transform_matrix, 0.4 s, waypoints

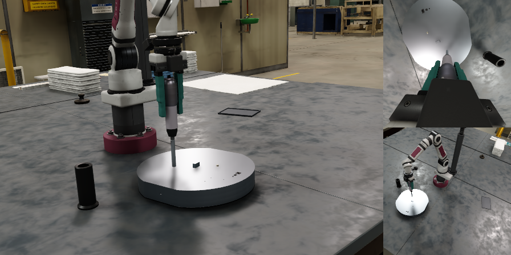R 358 -107 193, -1 0 -100, -17 -99 0, 35. Camera 1169 -741 435, -73 63 -27, 66 75 -5
matrix: 0.985 -0.171 -0.014 0.358 -0.171 -0.985 0.001 -0.107 -0.014 0.001 -1.000 0.193; gripper: 0.035

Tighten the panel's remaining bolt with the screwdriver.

matrix: 0.984 -0.179 -0.010 0.358 -0.179 -0.984 -0.001 -0.107 -0.010 0.003 -1.000 0.190; gripper: 0.025
